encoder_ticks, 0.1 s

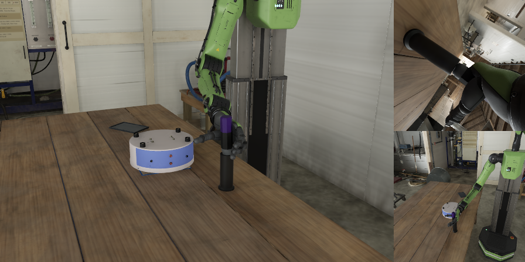R joints 8 23 70 -2 -69, 617 -411 147, 69 -71 -15, 69 70 -15, 96, tips 15 -12 123, 21 102 126, 4 106 125, -13 106 122. Torso joints 806. Base. Camera 1551 -693 508, -92 23 -31, 24 97 -1
2140,2305,2848,2027,1263,96,15,-12,123,21,102,126,4,106,125,-13,106,122,806,0,0,2048

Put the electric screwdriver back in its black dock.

2130,2305,2857,2032,1265,96,15,-12,123,21,105,124,4,106,125,-13,107,122,806,0,0,2048
